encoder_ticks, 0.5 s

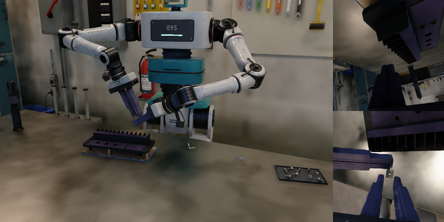R joints 83 47 -99 113 -86 60 75, 387 -88 131, -7 39 -92, -23 -90 -37, 19. L joints 54 27 -76 82 -65 52 98, 422 -76 106, -20 -83 -52, 95 -29 10, 0. Torso joints 393. Base. Camera 1460 332 495, -92 -25 -29, -26 97 0
2992,2583,926,3337,1072,2730,2903,19,2662,2357,1180,2983,1313,2638,3169,0,393,0,0,2048

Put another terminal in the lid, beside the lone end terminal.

2991,2582,927,3334,1075,2732,2896,0,2662,2357,1180,2983,1314,2638,3169,0,393,0,0,2048
